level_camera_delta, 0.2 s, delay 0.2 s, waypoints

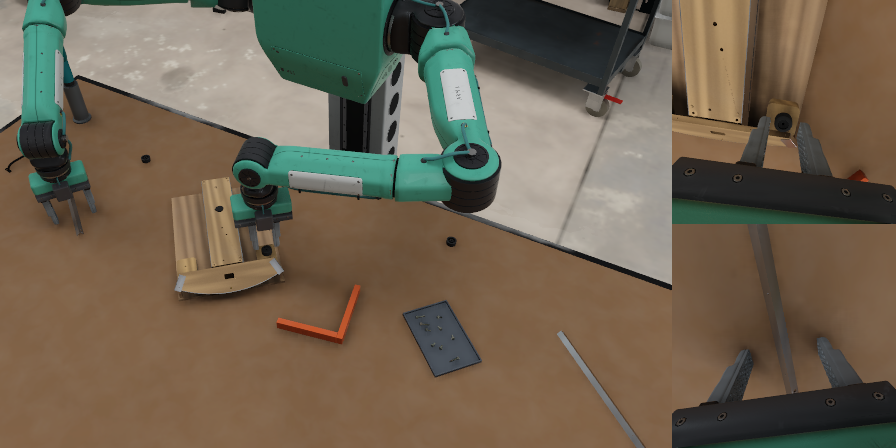R -596 1022 1001, 0 100 0, 90 -1 43, 72. L -145 953 851, 0 100 0, 98 0 22, 31. Base. Camera 1034, 0 73 69, 100 0 0

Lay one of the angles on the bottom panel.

R500504500 L500500500500500501500 B500500500
